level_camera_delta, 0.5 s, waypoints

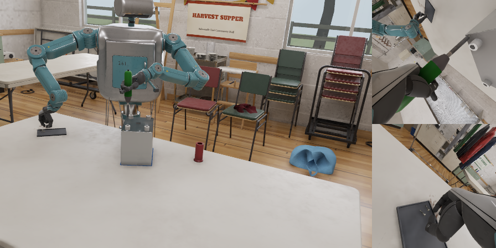R -718 674 1719, 1 100 0, -83 0 56, 3, tips 18 34 107, 18 60 108, 7 44 74. L -248 384 1514, -7 17 -98, 98 -16 -10, 0, tips 19 -62 117, 22 -68 124, 5 -38 120. Base. Camera 1459, 2 33 94, 100 -7 0

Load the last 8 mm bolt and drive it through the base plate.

R500500500500500500499t500500500i500500500m500500500 L500506500501500500500t504484490i498516494m500504498
